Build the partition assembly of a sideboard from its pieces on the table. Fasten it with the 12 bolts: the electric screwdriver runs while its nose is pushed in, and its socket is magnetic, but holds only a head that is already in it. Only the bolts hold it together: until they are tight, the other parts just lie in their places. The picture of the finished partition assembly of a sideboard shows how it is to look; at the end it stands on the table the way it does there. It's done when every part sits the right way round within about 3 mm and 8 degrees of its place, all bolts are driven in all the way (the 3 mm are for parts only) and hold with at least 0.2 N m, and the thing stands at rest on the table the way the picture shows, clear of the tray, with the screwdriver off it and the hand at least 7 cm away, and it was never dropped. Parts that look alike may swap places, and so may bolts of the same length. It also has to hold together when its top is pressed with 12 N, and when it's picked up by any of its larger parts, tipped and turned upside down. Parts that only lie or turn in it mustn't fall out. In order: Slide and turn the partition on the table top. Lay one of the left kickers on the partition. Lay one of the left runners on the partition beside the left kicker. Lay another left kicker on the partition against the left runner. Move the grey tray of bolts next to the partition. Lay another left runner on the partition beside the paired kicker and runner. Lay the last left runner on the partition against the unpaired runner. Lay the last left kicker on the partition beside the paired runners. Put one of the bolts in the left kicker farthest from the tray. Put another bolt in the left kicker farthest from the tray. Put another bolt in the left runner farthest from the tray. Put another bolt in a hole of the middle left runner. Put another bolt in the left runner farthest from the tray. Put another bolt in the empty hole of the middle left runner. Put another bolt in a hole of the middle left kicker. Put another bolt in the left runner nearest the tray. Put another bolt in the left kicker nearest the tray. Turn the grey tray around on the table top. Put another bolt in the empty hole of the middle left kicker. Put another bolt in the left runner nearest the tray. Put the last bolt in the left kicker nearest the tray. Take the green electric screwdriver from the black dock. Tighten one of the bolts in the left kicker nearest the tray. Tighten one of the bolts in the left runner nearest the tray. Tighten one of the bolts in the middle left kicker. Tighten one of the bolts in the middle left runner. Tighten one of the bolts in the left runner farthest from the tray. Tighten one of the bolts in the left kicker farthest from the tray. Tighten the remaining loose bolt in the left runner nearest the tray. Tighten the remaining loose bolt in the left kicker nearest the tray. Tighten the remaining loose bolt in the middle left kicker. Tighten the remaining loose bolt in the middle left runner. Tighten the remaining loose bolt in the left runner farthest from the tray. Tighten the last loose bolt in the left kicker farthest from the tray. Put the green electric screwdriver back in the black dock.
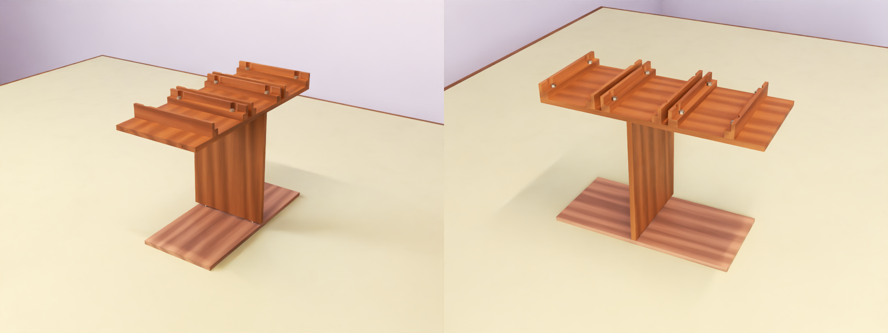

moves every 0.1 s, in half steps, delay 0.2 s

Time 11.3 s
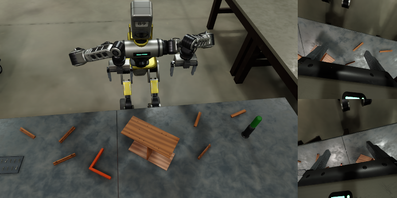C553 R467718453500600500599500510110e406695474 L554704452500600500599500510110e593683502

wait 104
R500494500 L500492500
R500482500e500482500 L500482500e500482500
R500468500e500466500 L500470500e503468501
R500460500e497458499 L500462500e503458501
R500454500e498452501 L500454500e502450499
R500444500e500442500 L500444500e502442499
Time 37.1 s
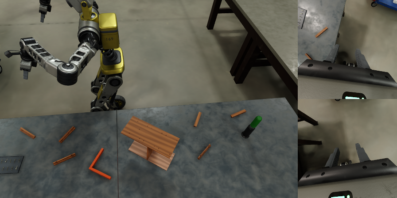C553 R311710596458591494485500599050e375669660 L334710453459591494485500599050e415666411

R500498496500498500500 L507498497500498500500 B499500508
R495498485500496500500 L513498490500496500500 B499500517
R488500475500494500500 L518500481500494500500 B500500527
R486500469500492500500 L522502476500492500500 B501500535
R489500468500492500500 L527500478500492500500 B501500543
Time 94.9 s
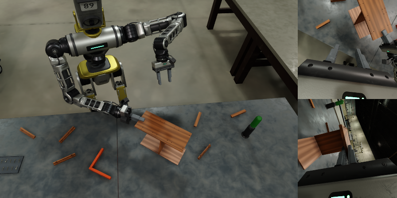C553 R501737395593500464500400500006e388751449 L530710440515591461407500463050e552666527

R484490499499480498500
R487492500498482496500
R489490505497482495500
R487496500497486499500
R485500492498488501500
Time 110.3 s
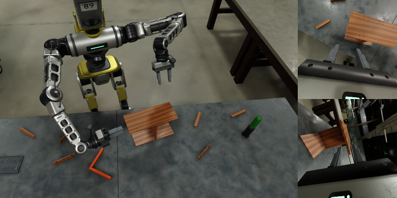C553 R472736379589500545503400495030e388698404 L530710440515591461407500463050e552666527

R499496417534542515500
R496498416537544514500
R489500415539544513500
R481500416540544510500
R475502419539544508500
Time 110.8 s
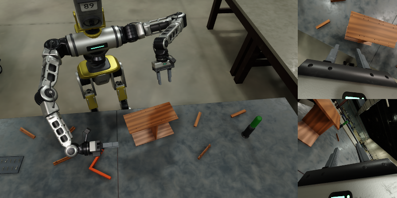C553 R469736357599504511508408462050e382696404 L530710440515591461407500463050e552666527

R470504421540544506500
R465506426541542503500
R462506432540542501500
R457510436540542501500
R451514443541540498500
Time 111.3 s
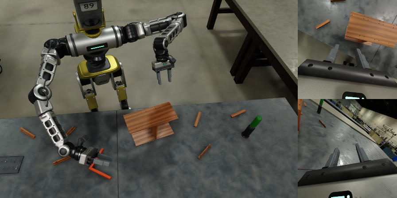C553 R461736336596513474490429430050e376693403 L530710440515591461407500463050e552666527

R449518447540540497500
R446520450542542496500
R443518454541542494500
R438518458540542492500
R436522462540542492500
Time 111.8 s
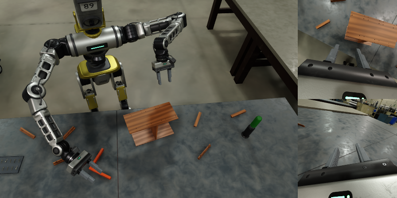C553 R447741321580527446458462418050e371690403 L530710440515591461407500463050e552666527

R437524470540542492500
R436526477540544490500
R435524484537542489500
R439526493535540490500e460520510
R442524498535538490500
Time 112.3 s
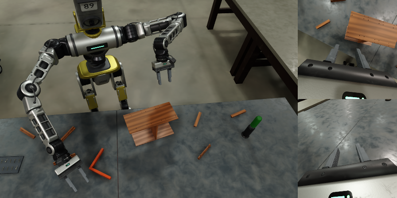C553 R430747312558544431425496434050e365687403 L530710440515591461407500463050e552666527

R439526502535540490500e468520511
R439524506535542490500
R439528515537544489500
R439526522539546489500
R440526528537546489500
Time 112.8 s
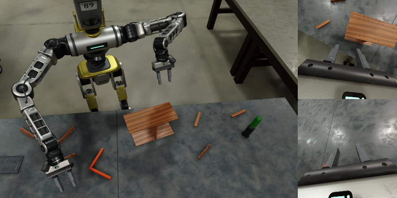C553 R413754313536563431407522471050e356691406 L530710440515591461407500463050e552666527

R443528533537546489500
R445526539537546489500
R448522544536544492500
R452520549536544492500
R456518552536546492500
